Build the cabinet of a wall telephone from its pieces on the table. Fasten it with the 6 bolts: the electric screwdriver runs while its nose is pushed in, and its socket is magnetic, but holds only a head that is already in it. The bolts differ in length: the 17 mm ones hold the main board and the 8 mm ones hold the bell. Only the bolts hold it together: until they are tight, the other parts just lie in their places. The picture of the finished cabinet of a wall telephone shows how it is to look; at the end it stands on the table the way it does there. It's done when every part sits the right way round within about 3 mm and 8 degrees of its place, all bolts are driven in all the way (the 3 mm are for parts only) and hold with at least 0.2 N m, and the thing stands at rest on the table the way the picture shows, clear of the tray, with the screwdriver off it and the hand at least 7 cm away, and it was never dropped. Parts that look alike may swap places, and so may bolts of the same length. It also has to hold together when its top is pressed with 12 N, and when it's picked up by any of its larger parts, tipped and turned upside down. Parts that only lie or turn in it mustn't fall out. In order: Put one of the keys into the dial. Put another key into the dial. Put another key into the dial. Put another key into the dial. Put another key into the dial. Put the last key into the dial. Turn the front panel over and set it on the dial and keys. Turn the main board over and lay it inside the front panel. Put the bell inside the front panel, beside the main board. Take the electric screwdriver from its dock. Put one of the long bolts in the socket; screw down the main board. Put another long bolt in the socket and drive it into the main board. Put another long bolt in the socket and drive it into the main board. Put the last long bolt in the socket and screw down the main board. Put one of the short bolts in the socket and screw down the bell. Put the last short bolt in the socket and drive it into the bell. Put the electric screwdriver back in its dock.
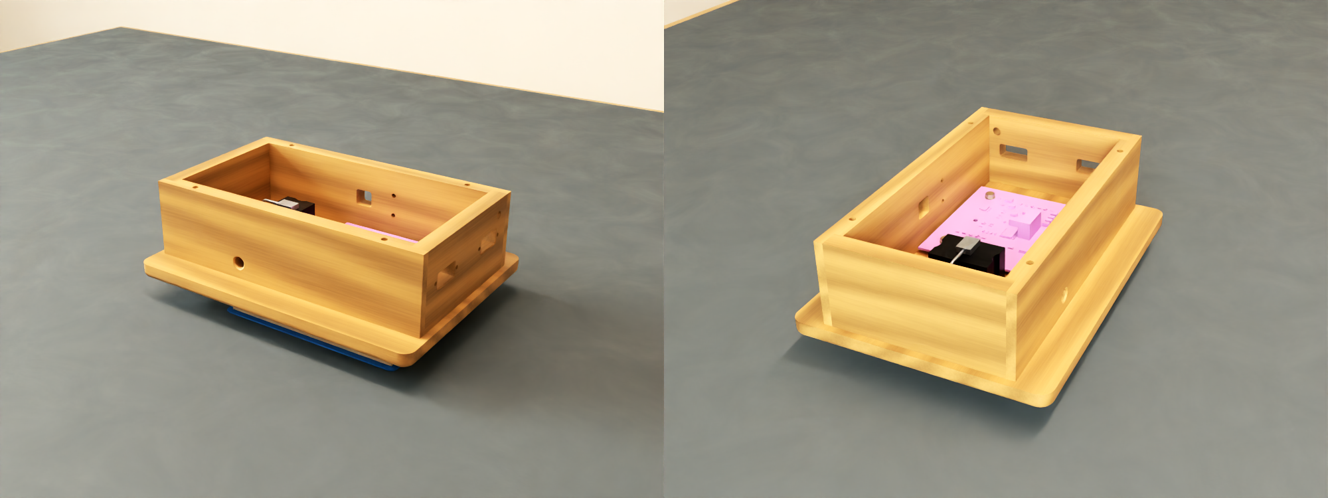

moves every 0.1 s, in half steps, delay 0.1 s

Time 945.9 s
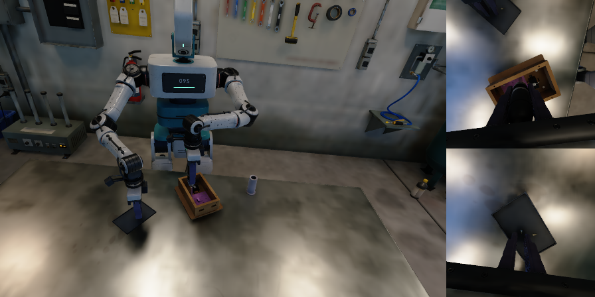C534 R431711425499600500477500597016e384643484 L482681451501600500478501598034e537624500

hold
hold
hold
hold
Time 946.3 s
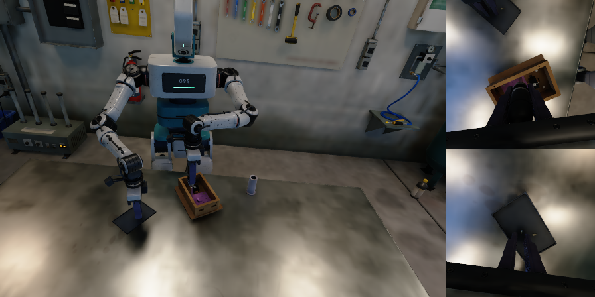C534 R431711425499600500477500597016e384643484 L482681451501600500478501598034e537624500

hold
hold
hold
hold
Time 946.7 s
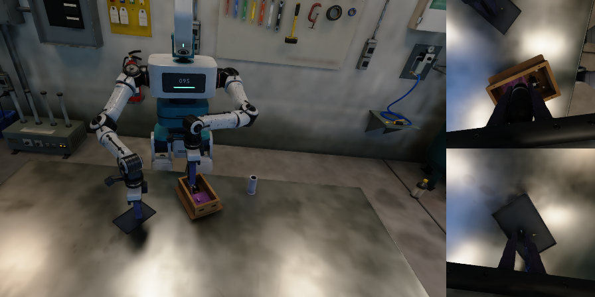C534 R431711425499600500477500597016e384643484 L482681451501600500478501598034e537624500

hold
hold
hold
hold
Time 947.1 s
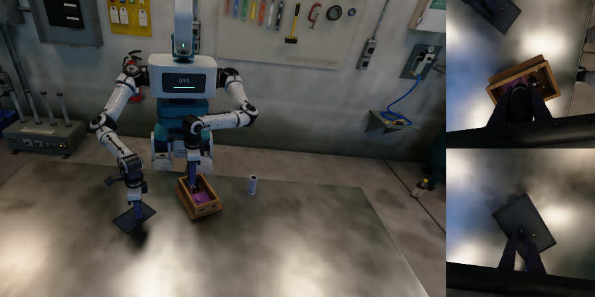C534 R431711425499600500477500597016e384643484 L482681451501600500478501598034e537624500

hold
hold
hold
hold
